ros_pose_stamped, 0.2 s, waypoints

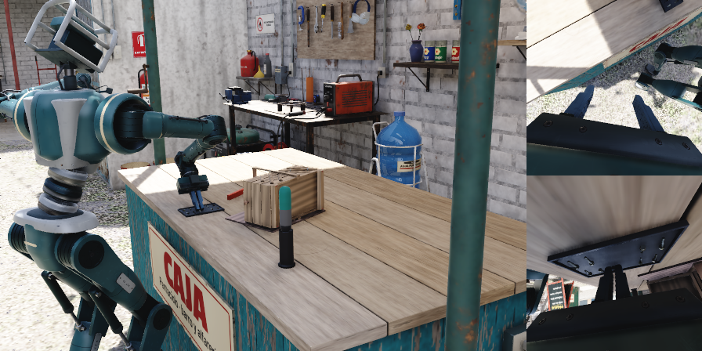R 383 -178 20, -35 -59 -73, 86 -51 -1, 6. L 391 324 273, 11 -32 -94, -94 -34 0, 69. Base. Camera -1024 -1475 599, 79 56 -24, 57 -82 -3
right_pose: {position: {x: 0.3835, y: -0.1778, z: 0.0196}, orientation: {x: 0.805, y: 0.464, z: -0.322, w: 0.181}}
right_gripper: {position: 0.0061}
left_pose: {position: {x: 0.3915, y: 0.3236, z: 0.2728}, orientation: {x: 0.806, y: -0.566, z: 0.140, w: 0.099}}
left_gripper: {position: 0.0695}
base: {forward: 0.0000, left: 0.0000, turn_left: 0.000}

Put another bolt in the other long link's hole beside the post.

right_pose: {position: {x: 0.3842, y: -0.1800, z: 0.0387}, orientation: {x: 0.810, y: 0.460, z: -0.318, w: 0.178}}
right_gripper: {position: 0.0000}
left_pose: {position: {x: 0.3914, y: 0.3236, z: 0.2730}, orientation: {x: 0.806, y: -0.566, z: 0.140, w: 0.099}}
base: {forward: 0.0001, left: 0.0001, turn_left: 0.000}
